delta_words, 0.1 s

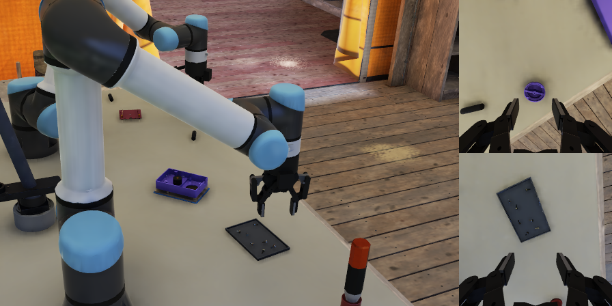R 143 745 1193, 0 100 0, 99 0 16, 66. L -88 805 1981, 0 100 -1, 26 1 96, 53. Camera 876, 2 45 89, 100 -4 0

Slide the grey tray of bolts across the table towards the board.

R right 5 down 28 near 11 ccw 8 L near 1 tipaway 0
